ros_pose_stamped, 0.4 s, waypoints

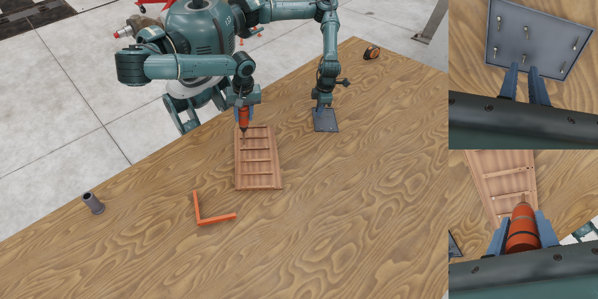R 388 -98 195, 0 0 -100, -57 -82 0, 36. L 452 269 39, 0 0 -100, 74 -67 0, 17. Base. Camera 920 -545 851, -54 36 -76, 62 78 -7
right_pose: {position: {x: 0.3876, y: -0.0975, z: 0.1949}, orientation: {x: 0.954, y: -0.301, z: -0.001, w: 0.000}}
right_gripper: {position: 0.0364}
left_pose: {position: {x: 0.4518, y: 0.2685, z: 0.0394}, orientation: {x: 0.915, y: 0.403, z: -0.002, w: 0.000}}
left_gripper: {position: 0.0166}
base: {forward: 0.0000, left: 0.0000, turn_left: 0.000}

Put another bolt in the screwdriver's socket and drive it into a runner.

right_pose: {position: {x: 0.3850, y: -0.0963, z: 0.1867}, orientation: {x: 0.954, y: -0.301, z: -0.001, w: 0.000}}
right_gripper: {position: 0.0000}
left_pose: {position: {x: 0.4517, y: 0.2687, z: 0.0396}, orientation: {x: 0.915, y: 0.403, z: -0.002, w: 0.000}}
base: {forward: 0.0001, left: 0.0001, turn_left: 0.000}
